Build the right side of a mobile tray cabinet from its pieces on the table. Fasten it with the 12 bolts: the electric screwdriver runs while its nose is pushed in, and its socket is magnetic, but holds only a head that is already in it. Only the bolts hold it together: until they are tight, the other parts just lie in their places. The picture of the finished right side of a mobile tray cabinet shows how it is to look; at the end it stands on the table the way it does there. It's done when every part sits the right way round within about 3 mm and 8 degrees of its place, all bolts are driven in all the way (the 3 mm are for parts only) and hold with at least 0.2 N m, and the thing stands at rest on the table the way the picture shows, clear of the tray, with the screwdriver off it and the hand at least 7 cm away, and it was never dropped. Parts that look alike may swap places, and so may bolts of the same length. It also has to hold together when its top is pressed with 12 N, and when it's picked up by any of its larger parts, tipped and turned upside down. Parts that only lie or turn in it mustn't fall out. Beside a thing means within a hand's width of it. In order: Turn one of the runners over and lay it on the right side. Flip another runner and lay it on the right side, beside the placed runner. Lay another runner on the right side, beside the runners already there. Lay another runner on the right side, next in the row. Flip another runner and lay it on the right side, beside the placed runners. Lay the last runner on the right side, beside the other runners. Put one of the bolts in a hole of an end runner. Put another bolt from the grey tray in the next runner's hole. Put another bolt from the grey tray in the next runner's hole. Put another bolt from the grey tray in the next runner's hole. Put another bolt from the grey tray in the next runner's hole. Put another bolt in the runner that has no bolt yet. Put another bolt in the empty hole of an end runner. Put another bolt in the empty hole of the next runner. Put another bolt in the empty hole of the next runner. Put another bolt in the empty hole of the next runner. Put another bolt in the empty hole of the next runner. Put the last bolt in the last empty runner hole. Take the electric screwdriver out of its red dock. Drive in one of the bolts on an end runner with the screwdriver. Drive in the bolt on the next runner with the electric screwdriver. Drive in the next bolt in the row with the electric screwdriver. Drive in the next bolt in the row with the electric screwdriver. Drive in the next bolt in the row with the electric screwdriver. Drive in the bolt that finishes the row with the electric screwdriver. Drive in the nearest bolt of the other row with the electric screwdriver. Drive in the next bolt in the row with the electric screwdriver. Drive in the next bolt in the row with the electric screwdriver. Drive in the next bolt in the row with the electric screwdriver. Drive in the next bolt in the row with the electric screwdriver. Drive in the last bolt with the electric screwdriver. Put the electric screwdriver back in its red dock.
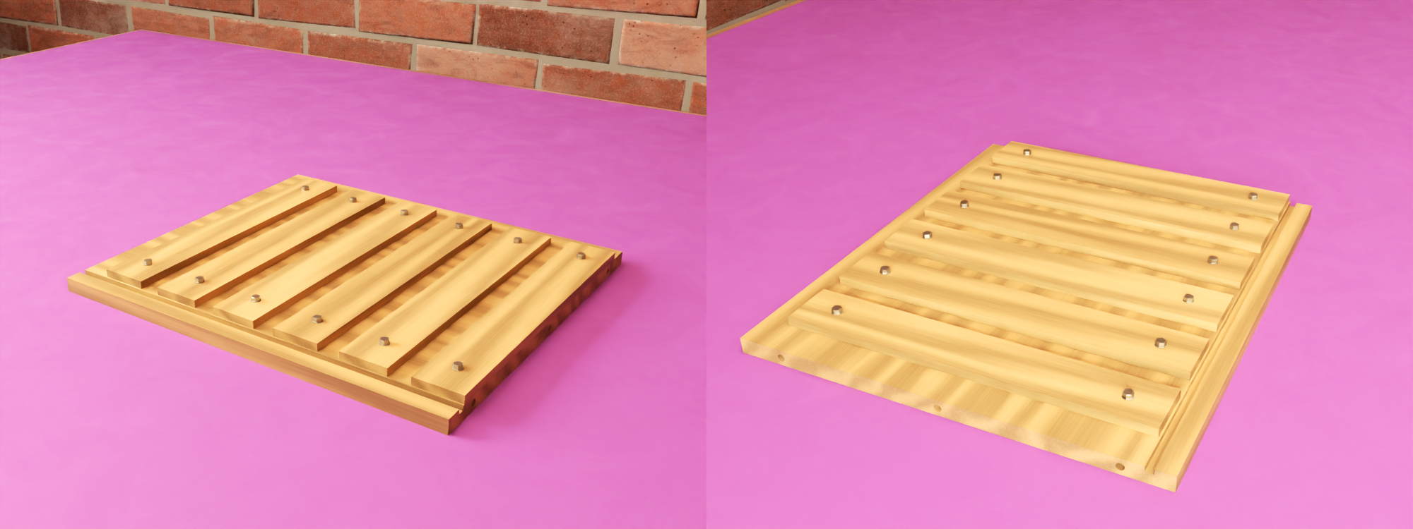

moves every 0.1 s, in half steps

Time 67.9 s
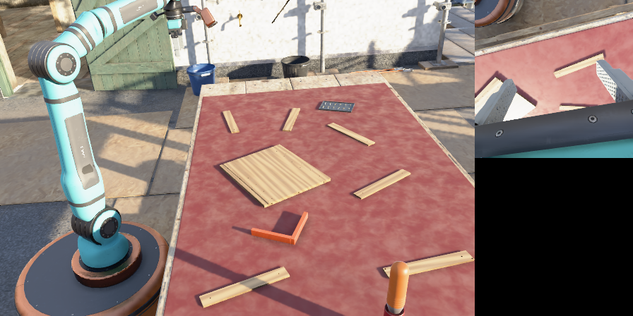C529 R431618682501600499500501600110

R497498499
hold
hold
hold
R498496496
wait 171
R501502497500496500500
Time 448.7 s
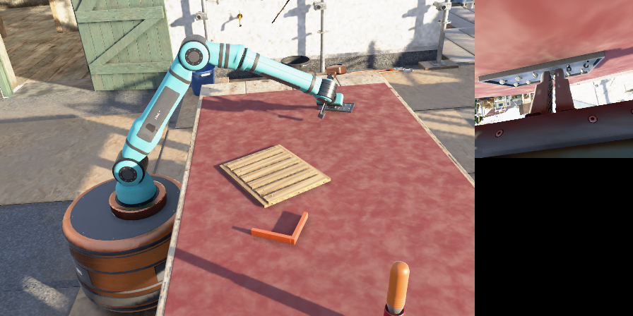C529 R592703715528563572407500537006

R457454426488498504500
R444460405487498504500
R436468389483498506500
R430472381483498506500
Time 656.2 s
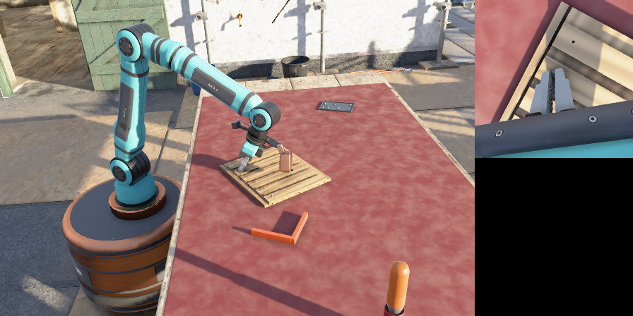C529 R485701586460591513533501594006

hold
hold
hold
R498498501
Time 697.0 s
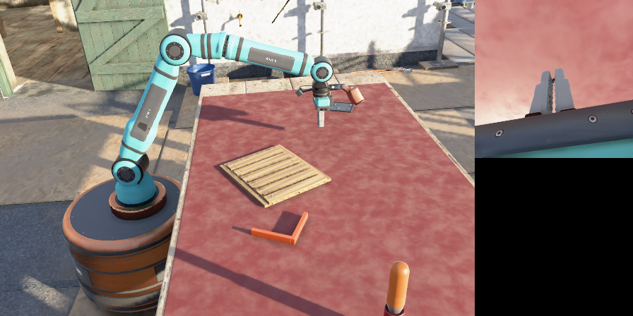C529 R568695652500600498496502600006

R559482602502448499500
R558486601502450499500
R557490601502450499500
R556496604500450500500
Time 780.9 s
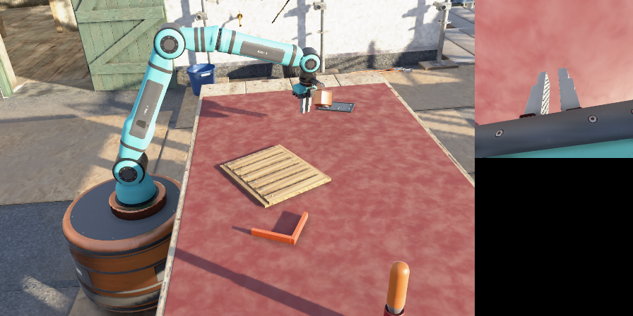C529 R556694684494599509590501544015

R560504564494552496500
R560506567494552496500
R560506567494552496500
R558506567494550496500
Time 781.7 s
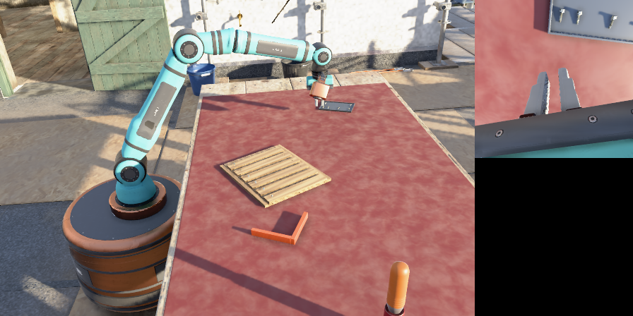C529 R575696704500600502600500491015

R552510559496544500500
R549512554496542500500
R541512542496534500500
R528512529498524501500
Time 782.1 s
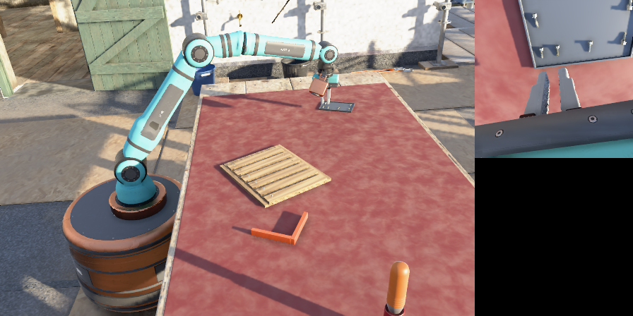C529 R583698713501600499595499468015

R514506515498514501500
hold
R501498502
hold
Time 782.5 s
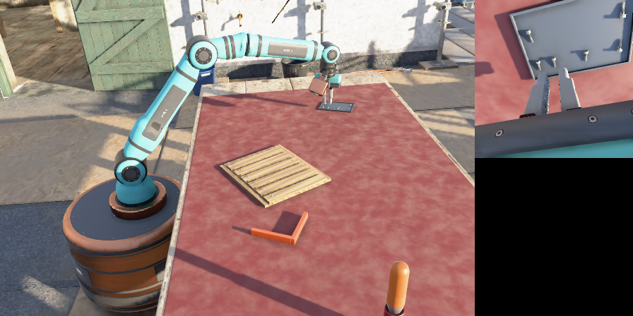C529 R585700715500600498593499462015

hold
hold
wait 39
R501498502500500500503
R504504507500502500500
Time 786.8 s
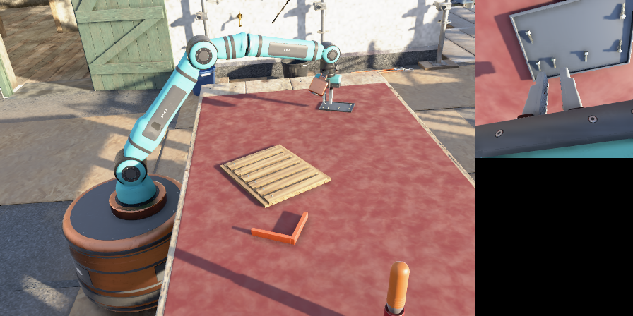C529 R585700716500600498593499463018

R509512513500502500493
R512522519502504499500
R512526519
R507526514
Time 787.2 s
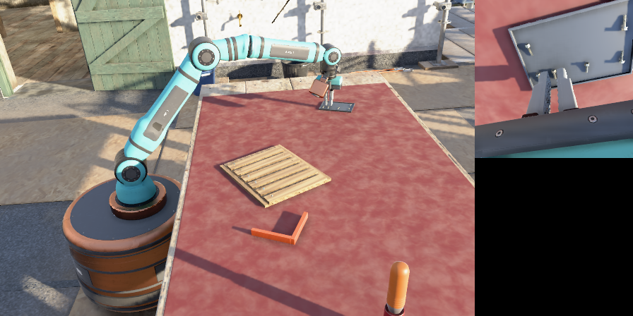C529 R587703718500600499592499461011

R504518507500502500500
R501510502
R497504499
R497502499
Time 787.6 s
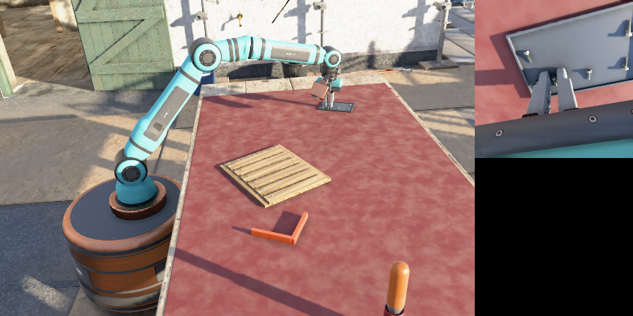C529 R587706719500600499592499460011

hold
hold
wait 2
R499496498500500500489
hold
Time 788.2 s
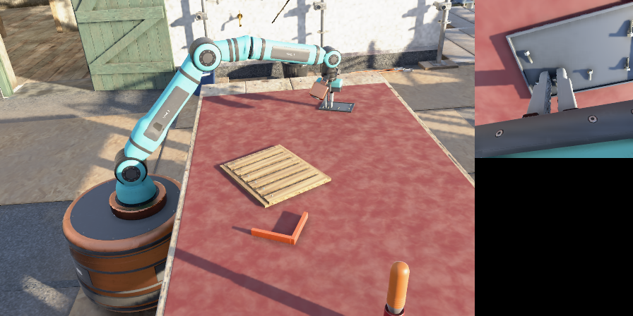C529 R587706719500600499592499460006

hold
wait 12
R499492498
R499486498
R497478495
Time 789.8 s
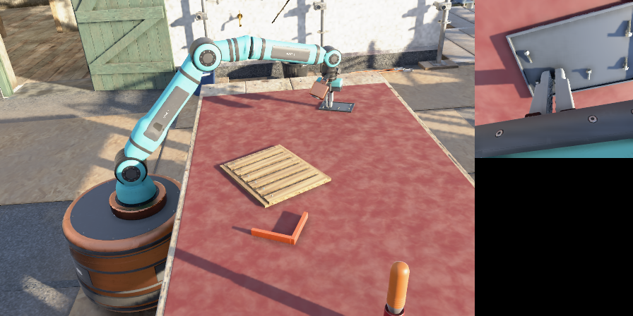C529 R587705719500600499592499460006

R496472488
R495476485
R495482485
hold
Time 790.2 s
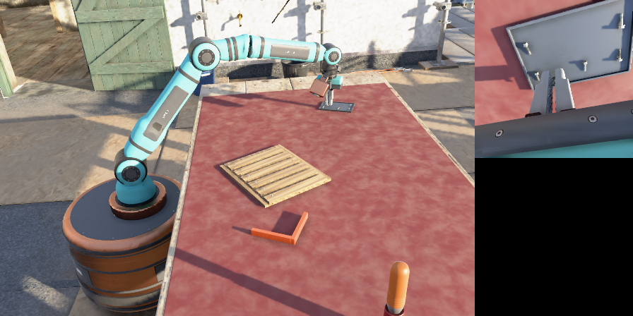C529 R587702717500600499592499460006

R495496494500496500500
R496498496500480500500
R496498496500458500500
R498496496500428500500
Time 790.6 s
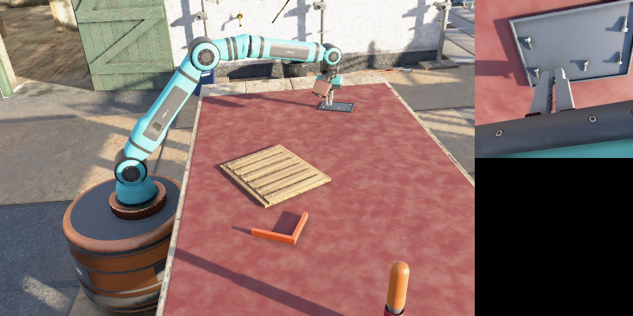C529 R586702717500600499596500472006

R498496496500402500500
R499496498500384500500
R497498499502376499500
R497498499501372497500
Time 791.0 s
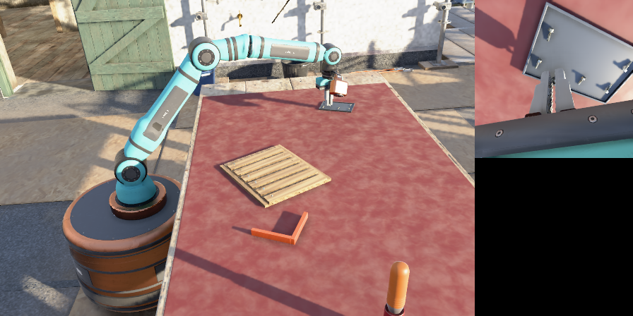C529 R586702716500600498595501532006

R497496499501372497500
R499496498501372497500
R499496498500372500500
R498498496500370500500
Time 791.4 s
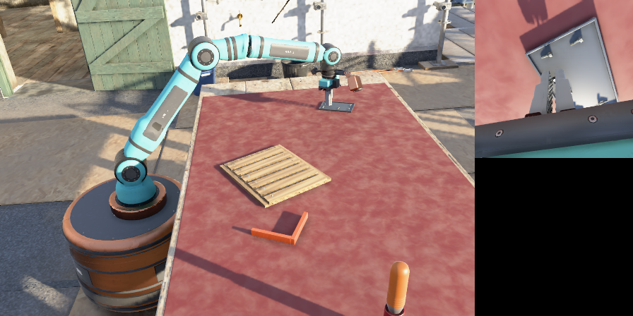C529 R587702716500600498552501585006

R498496496500370500500
R498496496502370499500
R499494498502372499500
R497496499502372499500
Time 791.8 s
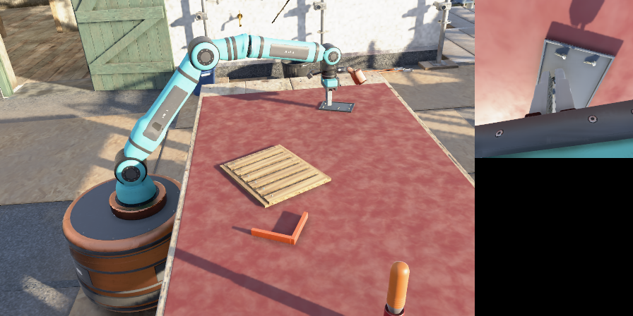C529 R587702716501600498485502599006

R497496499500372500500
R497496499500372500500
R499496498500374500500
R499496498500390500500
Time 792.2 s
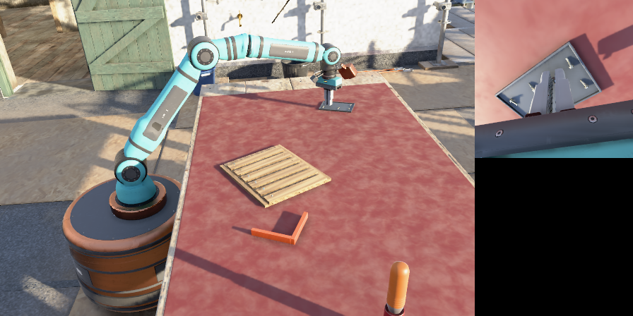C529 R587702716501600498425502566006

R497498499501412502500
R497498499501444502500
R499500498
R499504498
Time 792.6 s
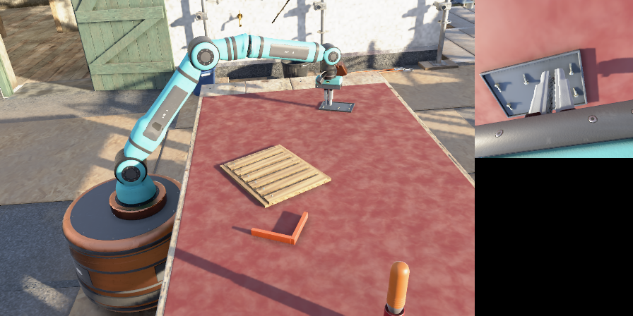C529 R587702717500600498409501541006

R500510500
R500516500
R499518498
R499514498
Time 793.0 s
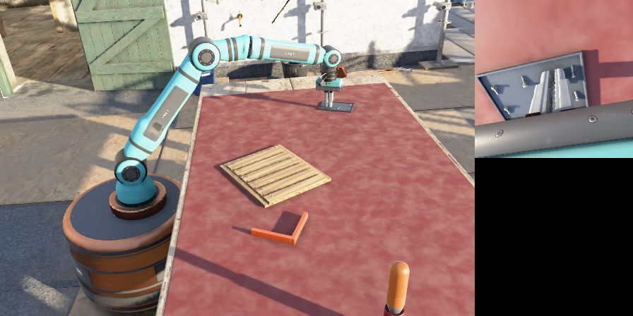C529 R587705717500600499408501540006

R499508498
hold
R497500499500500500515
R497498499500500500504
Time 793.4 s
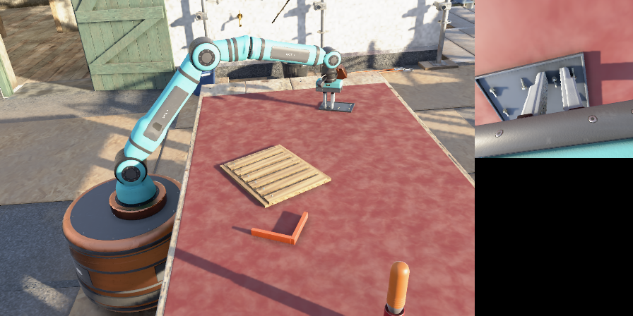C529 R587706717500600499408501540021

R497496499500500500493
R497496499
hold
R496498497
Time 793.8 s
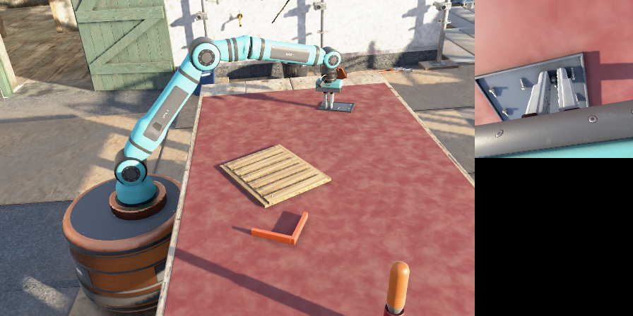C529 R587706717500600498408501540012

R496496497502500499500
R497488499504500498500
R501476502507500496500
R505466511518500491500
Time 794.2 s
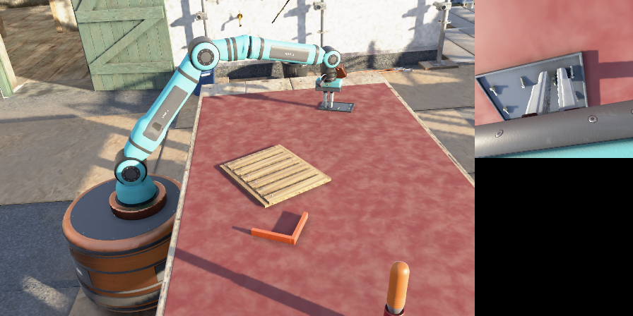C529 R587704717501600501408501540012

R509462518527500487505
R507464519529500486500
R507470514525500488500
R504478509516500492497
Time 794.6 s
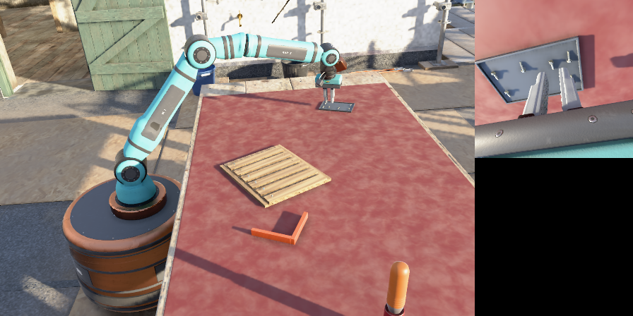C529 R588699720508599514408501540017

R504488504512500496500
R502494504
hold
hold
hold
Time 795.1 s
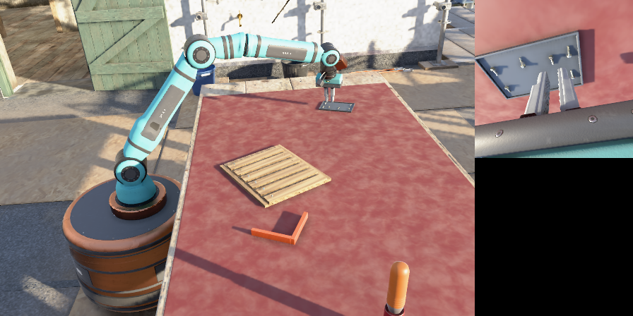C529 R589699720508598518408500540014

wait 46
R498496496504500498500
R498498496511500495503
R497498495522500489500
R496500493531500485495
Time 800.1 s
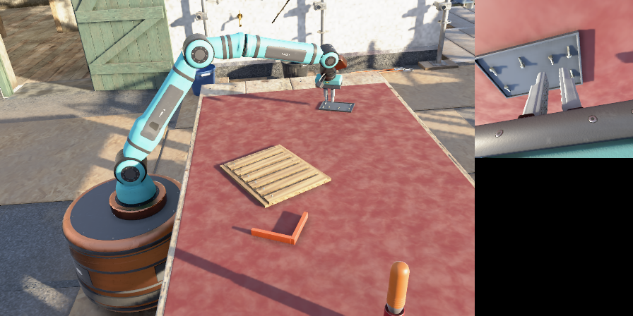C529 R589699720511596524408500540017

R497500490539500483500
R496500488544500481500
R498502492546500480500
R498502492548500479500
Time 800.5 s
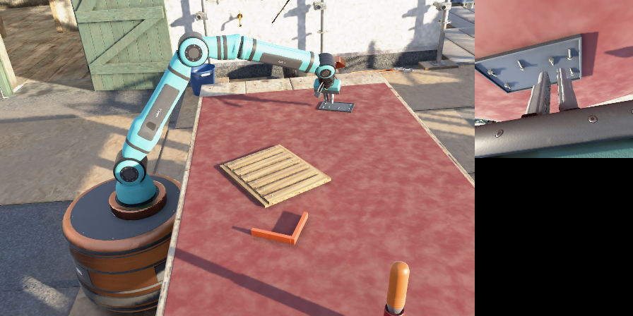C529 R588700719518589543408500539012

R498502496548500479500
R497506495548500479500
R498508496544500481500
R497508495538502481500
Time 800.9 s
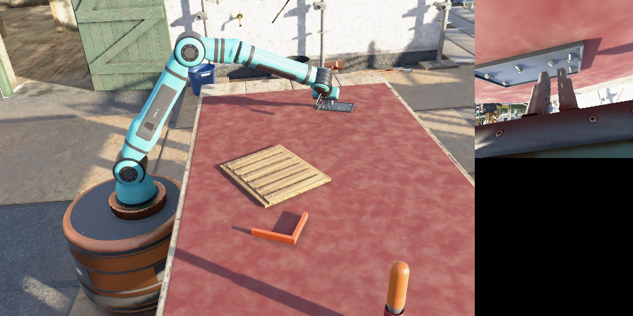C529 R588701719527573563408500539012

R496508497527502487500
R497510499516500492500
R498510501
R500508500504500498500
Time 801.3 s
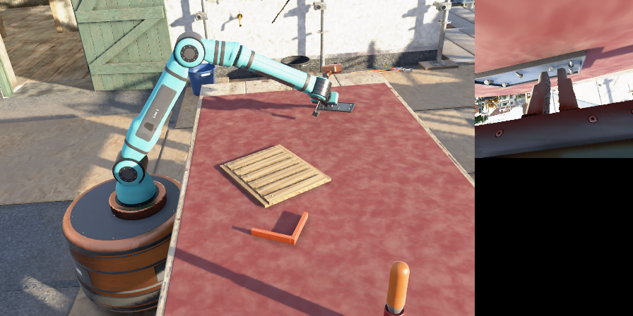C529 R588703719531563571408501539012

hold
R497502499
hold
hold
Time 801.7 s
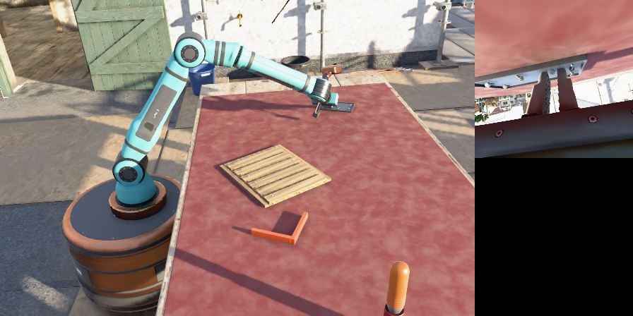C529 R588704719531563571408501540012

hold
R497498499500500500488
hold
hold
hold
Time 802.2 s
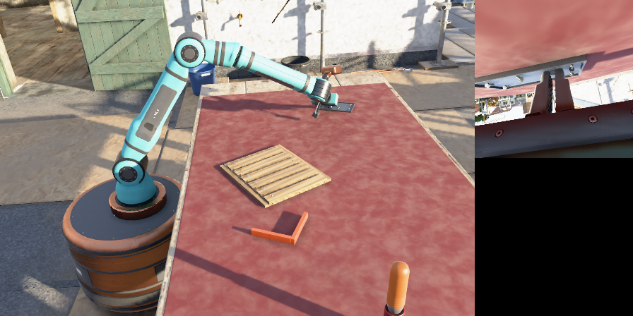C529 R588704718531563571408501540006

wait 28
R498494496
R496486493498500501500
R492474475496500502500
R486460449493500504500
R480454418489502505500
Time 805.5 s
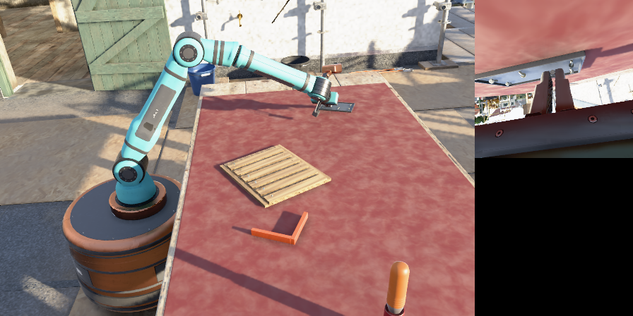C529 R587702716531564571408500540006

R475456394486502507500
R470464376482502509500
R467470365480502510500
R463474358478504509500
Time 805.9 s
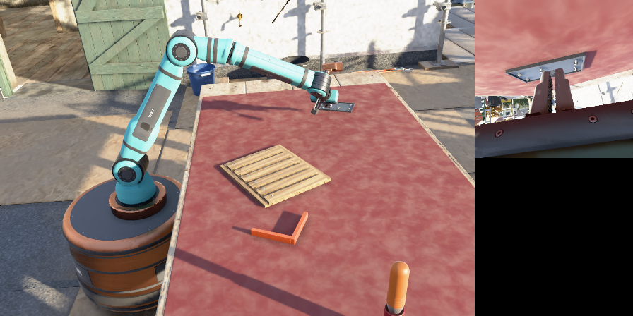C529 R583696698529571565409500541006

R462480354478504509500
R461484352477504511500
R464488355477504511500
R465490357477502511500
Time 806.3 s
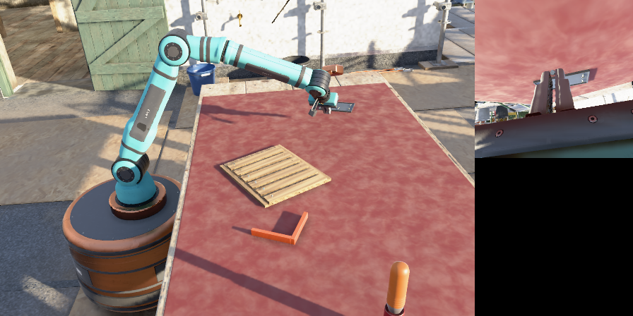C529 R578693675526579556410500543006

R467492360478502511500
R467496360478502511500
R465496361478504511500
R464498359478504511500
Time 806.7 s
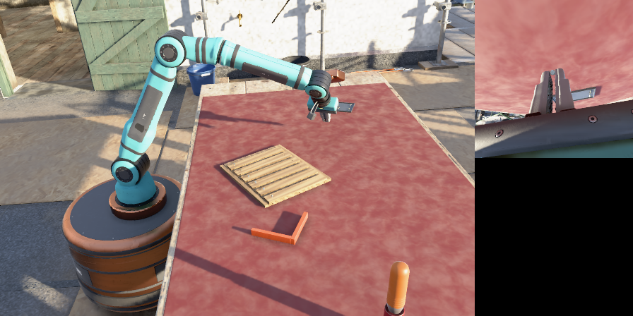C529 R574693656523585547410500544006

R462496360478504511500
R461498361478502511500
R461500361477504511500
R462504360477502511500
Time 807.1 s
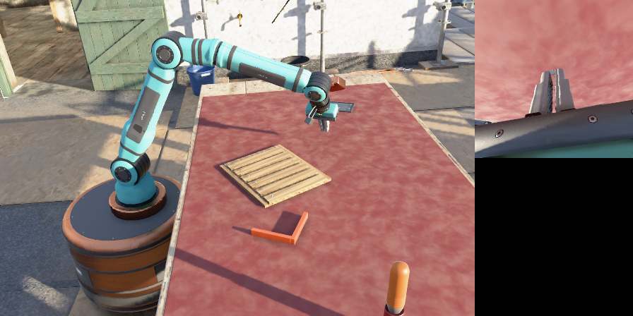C529 R568692632518592536411500545006

R463504358477504511500
R463506353478502511500
R462502354479504512500
R461502352478504513500
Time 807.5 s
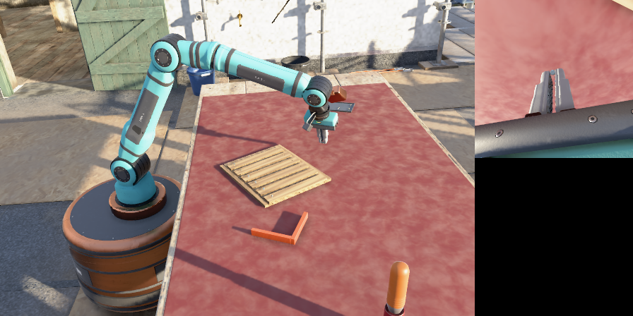C529 R563693612514595526412500547006

R461502352478504513500
R462504354477502511500
R463502358478502511500
R465506370480502510500
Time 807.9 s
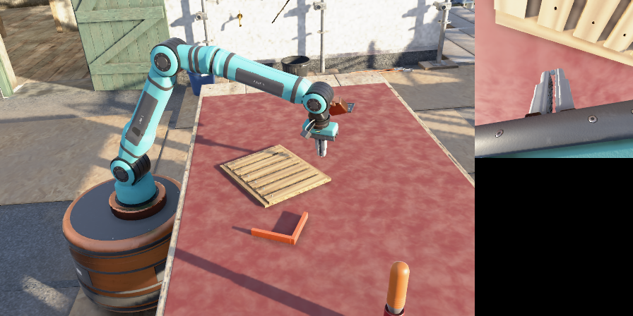C529 R557694586508599514413500548006

R469514382482502509500
R475520403484502508500
R483524433
R490520461
